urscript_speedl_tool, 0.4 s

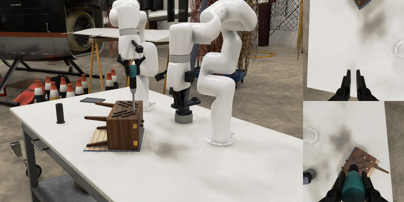R -88 282 1485, 10 98 -19, -88 -1 -48, 36. L 98 354 1229, 0 100 -1, 62 1 78, 12. Camera 635, 0 27 96, 100 2 0

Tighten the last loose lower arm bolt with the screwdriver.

speedl(in_tool([0.021, 0.021, -0.046, 0.00, 0.00, 0.00]), a=5) # right
rq_move(178) # right
speedl(in_tool([0.000, 0.000, 0.000, 0.00, 0.00, 0.00]), a=5) # left
rq_move(220) # left
